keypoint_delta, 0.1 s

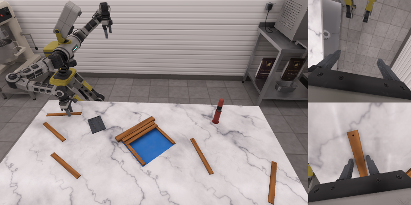R -652 972 1017, 0 100 0, 5 0 -100, 38. L -385 569 1539, 0 100 0, 6 0 100, 110. Base. Camera 987, -1 65 76, 100 1 0

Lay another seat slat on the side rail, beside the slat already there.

R500500500500500496500500505 L500500500 B500500500
